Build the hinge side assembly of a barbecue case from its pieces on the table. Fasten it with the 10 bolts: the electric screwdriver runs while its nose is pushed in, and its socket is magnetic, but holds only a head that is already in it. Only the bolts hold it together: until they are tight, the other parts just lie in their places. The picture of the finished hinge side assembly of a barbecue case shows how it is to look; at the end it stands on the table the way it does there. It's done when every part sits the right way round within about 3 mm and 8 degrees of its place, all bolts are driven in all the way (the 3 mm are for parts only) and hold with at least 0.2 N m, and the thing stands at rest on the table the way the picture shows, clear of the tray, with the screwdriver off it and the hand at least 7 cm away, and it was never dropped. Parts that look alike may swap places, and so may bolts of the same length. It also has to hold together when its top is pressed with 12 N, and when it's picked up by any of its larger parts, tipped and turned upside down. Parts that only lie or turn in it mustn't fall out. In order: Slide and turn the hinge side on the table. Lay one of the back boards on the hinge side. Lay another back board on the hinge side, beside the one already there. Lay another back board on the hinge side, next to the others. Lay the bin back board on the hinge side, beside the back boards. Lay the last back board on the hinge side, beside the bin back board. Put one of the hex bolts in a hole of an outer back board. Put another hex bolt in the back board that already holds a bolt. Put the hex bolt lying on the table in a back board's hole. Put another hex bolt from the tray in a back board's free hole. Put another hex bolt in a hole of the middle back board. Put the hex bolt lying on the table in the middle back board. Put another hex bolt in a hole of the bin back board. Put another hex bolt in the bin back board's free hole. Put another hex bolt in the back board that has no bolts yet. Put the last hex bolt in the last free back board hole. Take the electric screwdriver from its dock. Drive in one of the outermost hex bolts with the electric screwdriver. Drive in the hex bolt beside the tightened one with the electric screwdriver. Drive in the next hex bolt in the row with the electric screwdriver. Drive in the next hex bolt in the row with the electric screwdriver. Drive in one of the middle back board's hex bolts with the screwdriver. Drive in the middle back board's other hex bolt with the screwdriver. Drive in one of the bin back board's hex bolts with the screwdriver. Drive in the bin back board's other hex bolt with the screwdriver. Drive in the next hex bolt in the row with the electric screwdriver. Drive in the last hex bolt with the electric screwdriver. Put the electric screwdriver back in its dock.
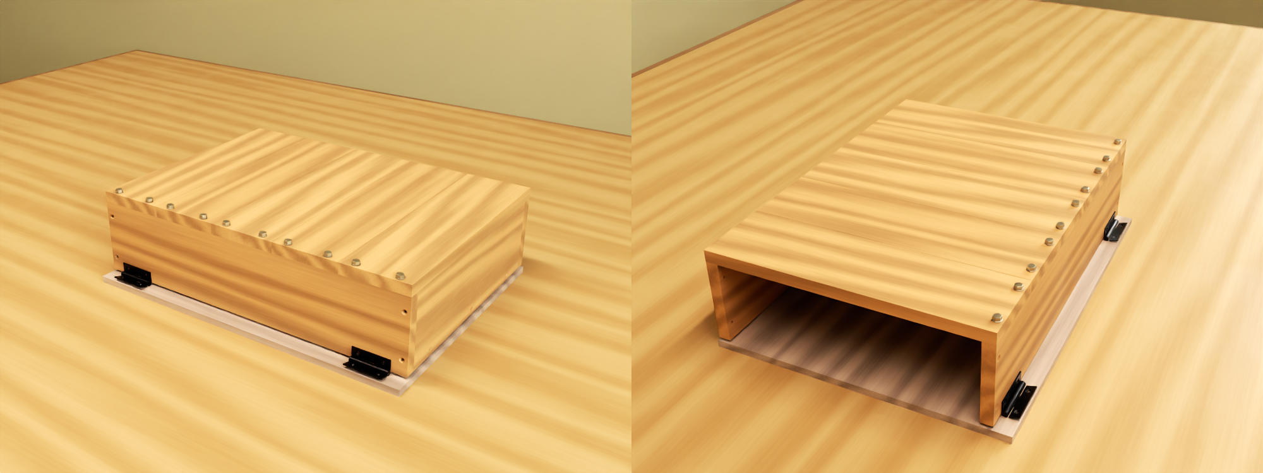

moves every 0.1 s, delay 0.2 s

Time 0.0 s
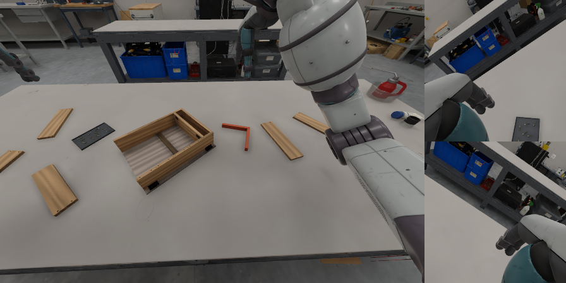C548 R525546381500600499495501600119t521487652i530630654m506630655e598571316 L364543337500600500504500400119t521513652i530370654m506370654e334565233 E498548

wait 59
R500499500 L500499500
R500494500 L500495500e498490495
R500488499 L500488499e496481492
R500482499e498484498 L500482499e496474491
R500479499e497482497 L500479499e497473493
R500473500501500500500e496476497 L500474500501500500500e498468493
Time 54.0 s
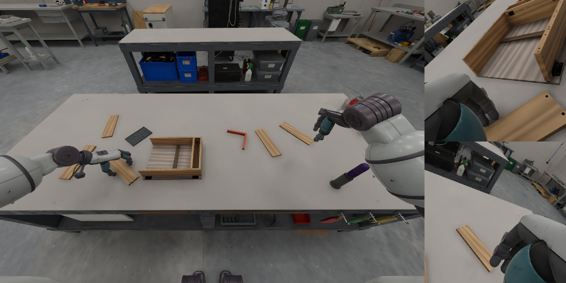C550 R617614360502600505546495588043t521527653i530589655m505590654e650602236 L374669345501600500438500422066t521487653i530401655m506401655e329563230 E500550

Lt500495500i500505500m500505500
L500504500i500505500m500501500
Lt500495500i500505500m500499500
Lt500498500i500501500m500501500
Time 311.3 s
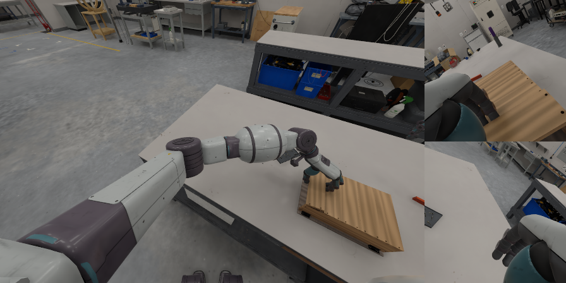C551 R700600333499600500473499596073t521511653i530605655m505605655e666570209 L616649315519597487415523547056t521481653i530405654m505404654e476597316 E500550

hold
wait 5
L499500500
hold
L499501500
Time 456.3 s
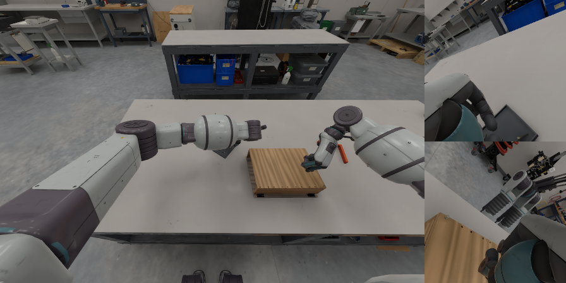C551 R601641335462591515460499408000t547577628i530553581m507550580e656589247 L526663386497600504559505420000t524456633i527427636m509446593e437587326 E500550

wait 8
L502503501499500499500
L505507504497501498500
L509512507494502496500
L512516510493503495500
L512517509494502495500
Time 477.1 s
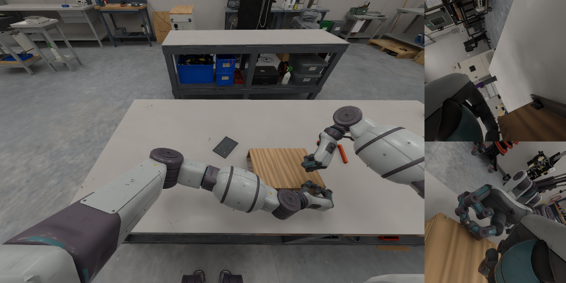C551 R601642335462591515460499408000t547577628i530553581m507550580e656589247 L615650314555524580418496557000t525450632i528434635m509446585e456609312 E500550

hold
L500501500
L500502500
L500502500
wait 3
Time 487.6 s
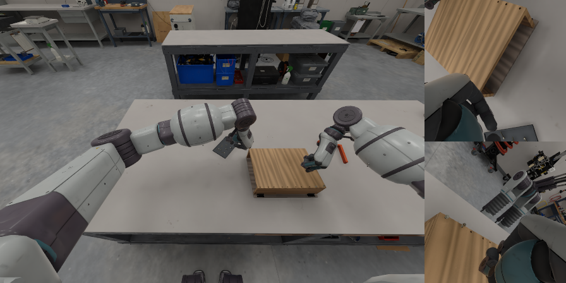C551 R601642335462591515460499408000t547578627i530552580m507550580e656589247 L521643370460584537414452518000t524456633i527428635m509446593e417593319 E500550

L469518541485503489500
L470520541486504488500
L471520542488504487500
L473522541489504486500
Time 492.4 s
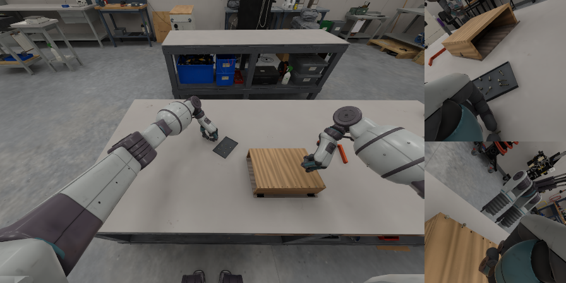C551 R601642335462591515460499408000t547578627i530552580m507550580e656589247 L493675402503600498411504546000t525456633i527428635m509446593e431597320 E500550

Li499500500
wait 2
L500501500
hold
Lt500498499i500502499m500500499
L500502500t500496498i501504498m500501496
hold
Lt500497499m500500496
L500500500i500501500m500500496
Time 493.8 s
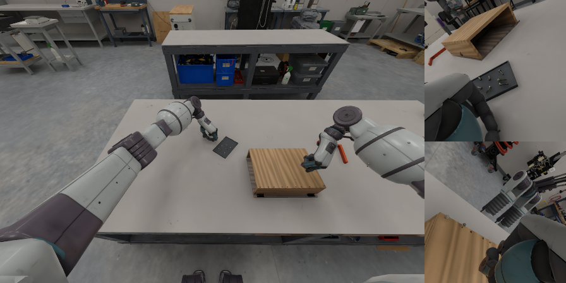C551 R601642335462591515460499408000t547578627i530552580m507550580e656589247 L493675402504600498411504546000t525452631i528432633m509447586e431597320 E500550

Li500501500m500500496
Lm500499497
L500501500m500498499
hold
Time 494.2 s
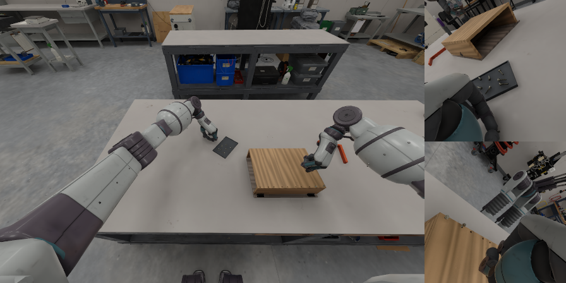C550 R601642335462591515460499408000t547578627i530552580m507550580e656589248 L493676403504600498411504546000t524450631i528432633m509446581e431597320 E500550

Lm500499501
Lm500500501
Lm500500501
hold
Lm500500501
Le519520490
hold
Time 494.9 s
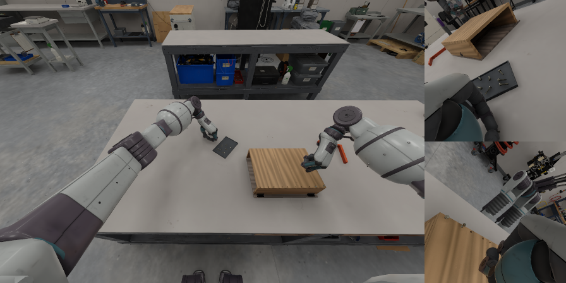C550 R601642335462591515460499408000t547578627i530552580m507550580e656589248 L493676403504600498411504546000t524450631i528433633m509445581e431598320 E500550

L500502498
L499498500i500501501
L499494500502500499500i500500501
L499490499506500497500
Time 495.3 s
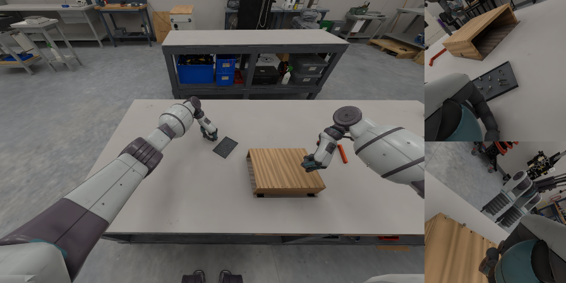C550 R601642335462591515460499408000t547578627i530552580m507550580e655589248 L493676402504600498411504546000t524450632i528433634m509445582e435603317 E500550

L498488498511500494500i500501500m500500501
L499487496514500492500
L498488497514500492500t500500501m500501502
L499491498511500494500
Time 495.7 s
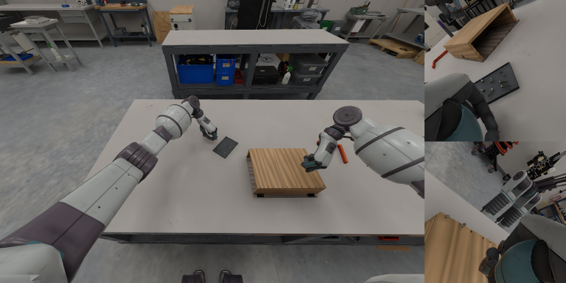C551 R601642335462591515460499408000t547578627i530552580m507550580e655589247 L493671402509599509411504546000t524450632i528433634m509445582e425609311 E500550

L499495499507500496500
Lt500499500m500500501
hold
hold
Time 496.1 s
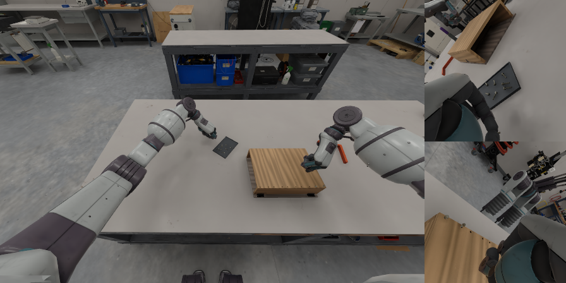C550 R601642335462591515460499408000t547578627i530552580m507550580e656589248 L493668402516596522412504547000t524450633i528433635m509446584e419614305 E500550

hold
Lm500500501
hold
hold
hold
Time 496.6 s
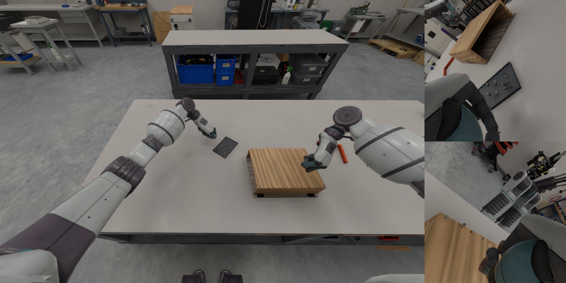C551 R601642335462591515460499408000t547578627i530552580m507550580e656589248 L493668402516596522412504547000t524450633i528433635m509446585e419614305 E500550

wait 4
L501499496501500499500
R499499500e502495501 L501497488502500499500
R498498500e504491502 L502495475503501498500
R497497500e505490502 L504491462505501497500
R496497499 L507490451506501496500
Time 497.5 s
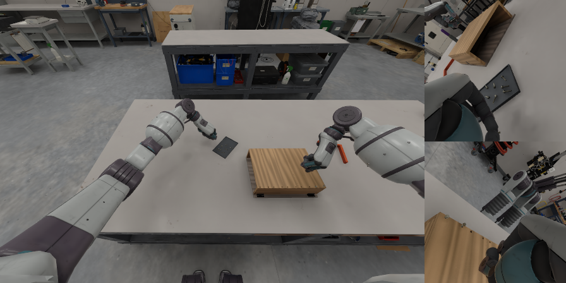C551 R600641335462591515460499408000t547578627i530552580m507550580e656587248 L494667398517595525412504547000t524450633i528433635m509446585e415617301 E500550

R495496499 L510488446507501496500
R495496500 L514486445508501495500
R496497500 L517487445508502495500
R497497500 L520488447509502494500
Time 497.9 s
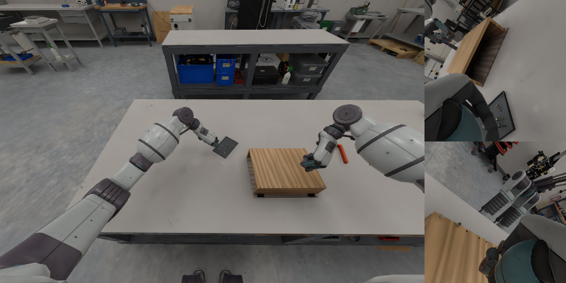C550 R599640335462591515460499408000t547578627i530552580m507550580e657585248 L498661377522591534412503548000t524450633i528433635m509446585e404627284 E500550

R496496500 L523488449509502494500
R496497499 L526489450509502494500
R495496500 L528488451509502494500
R496497500 L531488453509501494500
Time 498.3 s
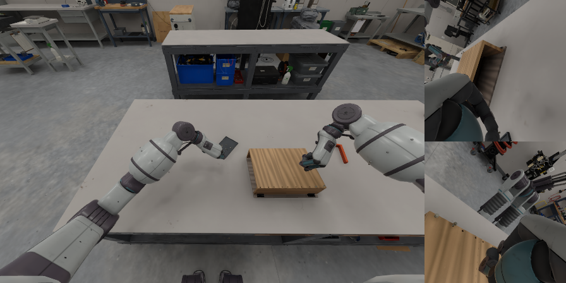C551 R597638335462591515460499408000t547578627i530552580m507550580e657585249 L508656356529584545414503551000t524450633i528433635m509446585e398634269 E500550

R495498500 L534489454510501494500
R495499500 L537489456510502494500
R495499500 L538490458510502494500
R495500500 L541491461510502494500
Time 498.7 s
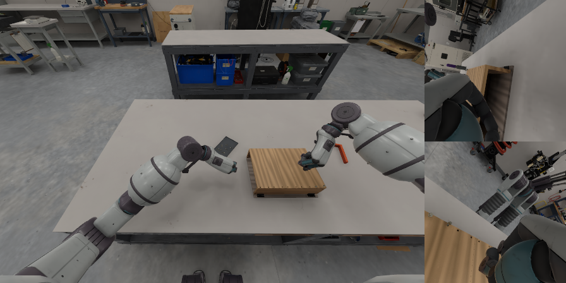C551 R595637335462591515460499408000t547578627i530552580m507550580e657586249 L521651338536575556415502552000t524450633i528433635m509446585e399640257 E500550

R494500500 L543492463510502494500e525517473
R494501500 L545492466510502494500
R494500500 L548491469510501494500
R494501499 L549492474511501494500
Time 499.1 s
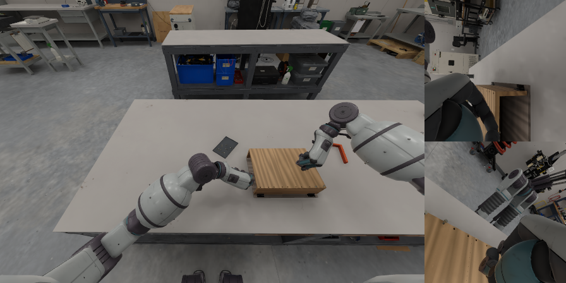C551 R593637335462591515460499408000t547578627i530552580m507550580e656587250 L539647324543563564416502555000t524450633i528433635m509446585e408647247 E500550

R495500500 L551493476510501494500e538514481
R495501500 L552494479510502495500
R495502500 L554495481510502495500e541511484
R495503500 L554495484510501495500
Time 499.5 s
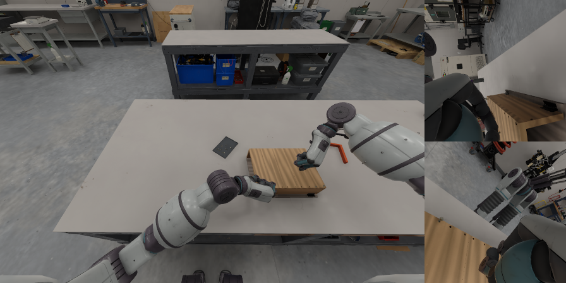C551 R591638335462591515460499408000t547578627i530552580m507550580e655588250 L560643314548550572417500556000t524450633i528433635m509446585e423653239 E500550

R496504500 L555497486509501495500
R496504500 L555497490509501495500e541504494
R497504500 L556498494509502495500
R496504500 L554500498508502495500e539500501
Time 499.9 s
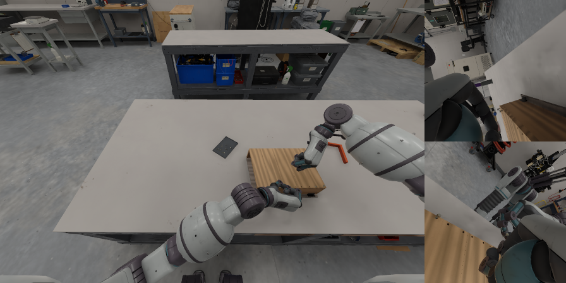C550 R589639335462591515460499408000t547578627i530552580m507550580e655589251 L583641309552537577418498557000t524450633i528433635m509446585e440655235 E500550

R496504500 L550503503507501496500
R496504499 L541508507505501497500
R496503499 L529514509503501498500
R496503500 L517517511e502495524
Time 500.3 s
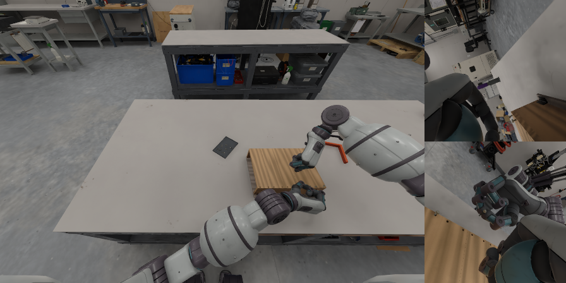C550 R587641334462591515460499408000t547578627i530552580m507550580e654590251 L603641310555526579418497558000t524450633i528433635m509446585e455655236 E500550

R495503501 L509517509
R496503501 L504514507e494496518
R497503500 L501511503
hold
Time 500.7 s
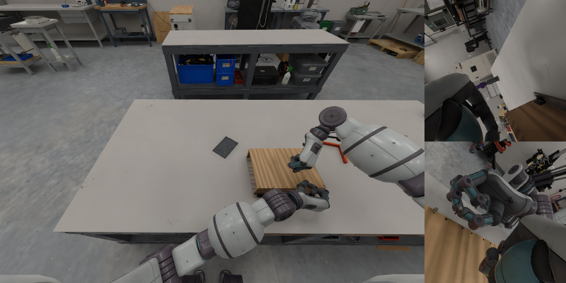C551 R585642335462591515460499408000t547578627i530552580m507550580e653591251 L608647313556524579419497558000t524450633i528433635m509446585e456654243 E500550

hold
L500501500
hold
hold
hold
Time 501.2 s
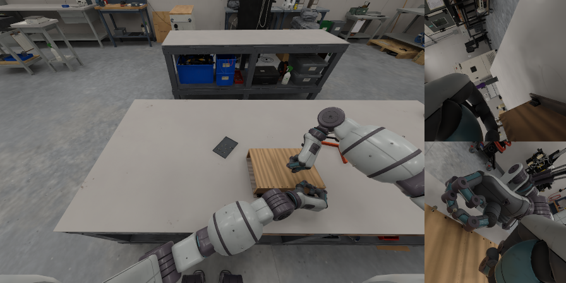C551 R585642335462591515460499408000t547578627i530552580m507550580e653591251 L608649314556524579419497558000t524450633i528433635m509446585e456653245 E500550

hold
hold
hold
hold
L500500500501500500500
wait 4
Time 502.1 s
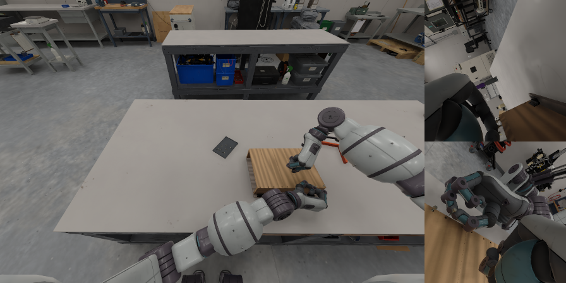C551 R585642335462591515460499408000t547578627i530552580m507550580e653591251 L608649314556524580419496558000t524450633i528433635m509446585e455653245 E500550

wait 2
L500501501
L501502502
L502503503
hold
L500502501
L500501500
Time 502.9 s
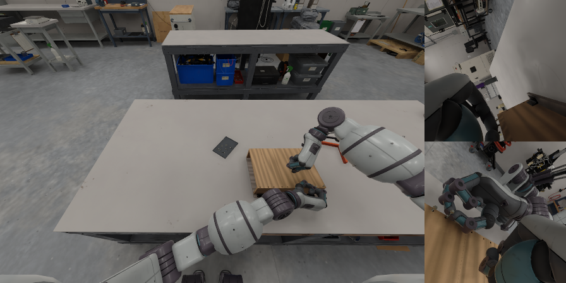C551 R585642335462591515460499408000t547578627i530552580m507550580e653591251 L609650314556524580419496558000t524450633i528433635m509446585e456653245 E500550

hold
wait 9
L500501500
L500502500
L500502500
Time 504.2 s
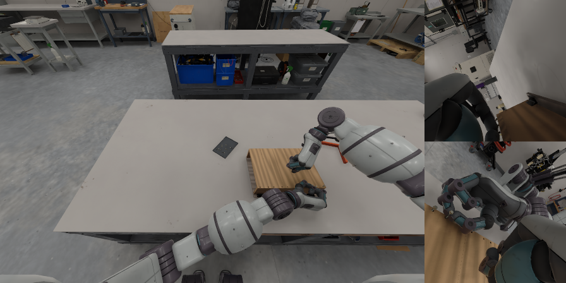C551 R585642335462591515460499408000t547578627i530552580m507550580e653591251 L609650314556524580419496558000t524450633i528433635m509446585e456653246 E500550

hold
hold
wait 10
Lt500502500i500498500m500500502
Lt500505501i499495501m500499504
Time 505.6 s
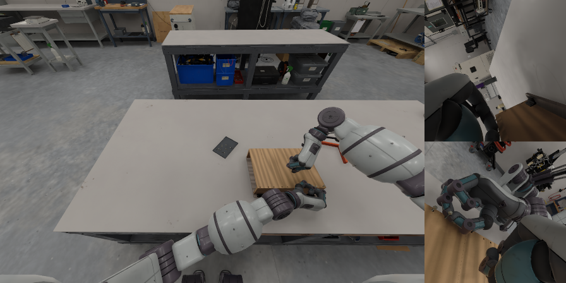C551 R585642335462591515460499408000t547578627i530552580m507550580e653591251 L609650314556524580419496558000t524450633i528433635m509446585e456653246 E500550

Lt500507501i499493501m500499505
hold
Lm500500503
hold
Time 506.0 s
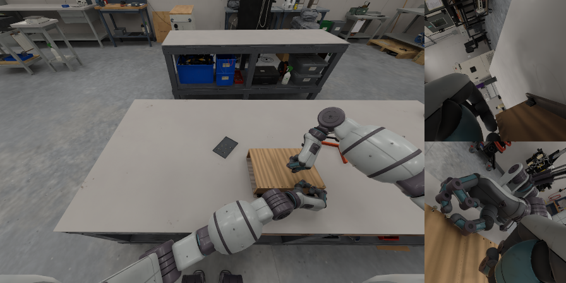C551 R585642335462591515460499408000t547578627i530552580m507550580e653591251 L609650314556524580419496558000t524456633i527427636m509445590e456653246 E500550

Lm500500502
Lm500501502
hold
hold
hold
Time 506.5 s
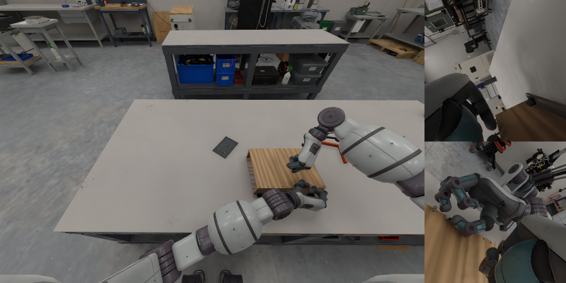C551 R585642335462591515460499408000t547578627i530552580m507550580e653591251 L609650314556524580419496558001t524457634i527426636m509446593e456653246 E500550

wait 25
L499500498
L498499497
L496497495
L495493494
L495489492
L496485493
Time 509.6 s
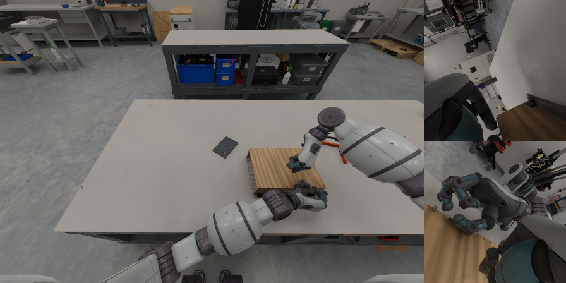C551 R585642335462591515460499408000t547578627i530552580m507550580e653591251 L608650313556524579419496558001t524457634i527426636m509446593e454654244 E500550

L496480494
L497479495e504501494
L498483496
L499489497
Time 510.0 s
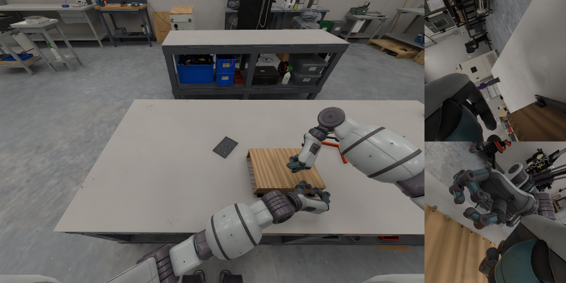C551 R585642335462591515460499408000t547578627i530552580m507550580e653591251 L606643310556524579419496558001t524457634i527426636m509446593e455654242 E500550

hold
hold
hold
hold
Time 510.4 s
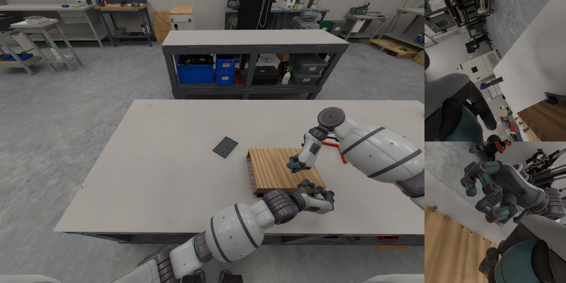C551 R585642335462591515460499408000t547578627i530552580m507550580e653591251 L606639309556524579419496558001t524457634i527426636m509446593e455654241 E500550

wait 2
Le494498513
Le488495527
Le485492535
Le486491535
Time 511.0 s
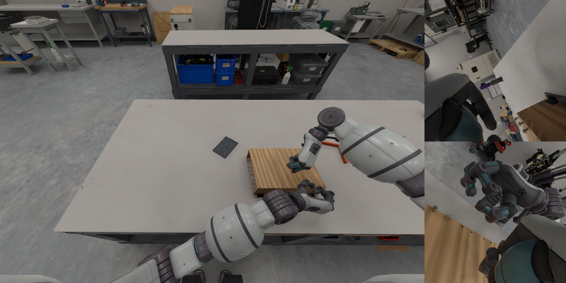C550 R585642335462591515460499408000t547578627i530552580m507550580e653591251 L606639309556524580419496558001t524457634i527426636m509446593e453653246 E500550

Le487490535
Le488489534
Le489487534
Le491488528
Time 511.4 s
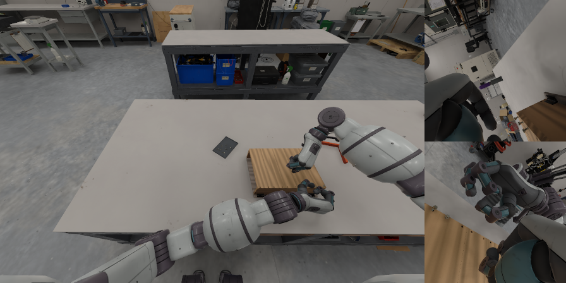C551 R585642334462591515460499408000t547578627i530552580m507550580e653591251 L606639309555524580418496558001t524457634i527426636m509446593e448649259 E500550

hold
hold
hold
hold
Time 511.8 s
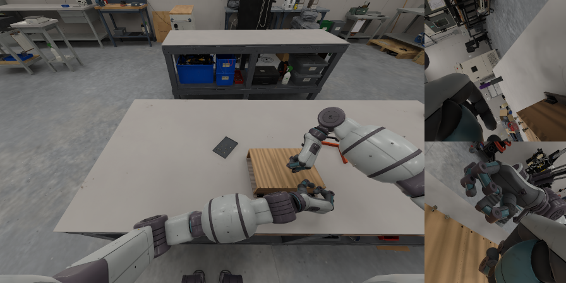C551 R585642335462591515460499408000t547578627i530552580m507550580e653591251 L606639309556524580419496558001t524457634i527426636m509446593e446647266 E500550

hold
hold
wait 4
L497500500499499500500t500499500i500501500
L490500498497498500500
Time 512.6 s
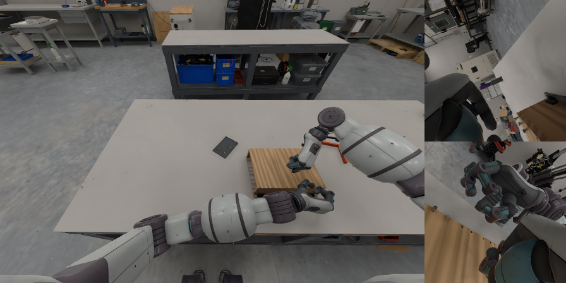C551 R585642335462591515460499408000t547578627i530552580m507550580e653591251 L606639309556524580419496558001t524457634i527426636m509446593e446647266 E500550

L480500496494496501500t500499499
L466499495491493501500t500499500i500501500
L456500495488490501500
L452500497487488501500
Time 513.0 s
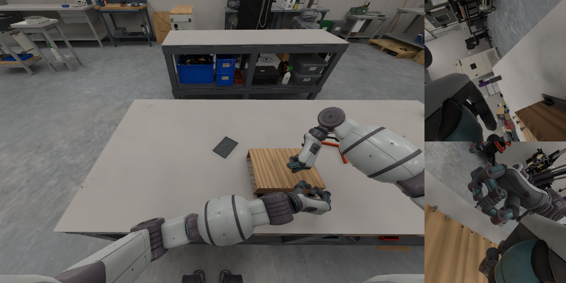C551 R585642335462591515460499408000t547578627i530552580m507550580e653591251 L598639308551531580416500554000t524456633i527427636m509446593e441649261 E500550

L454500500486486501500
L456501503486486501500
L458502505486486500500
L459503508486485500500
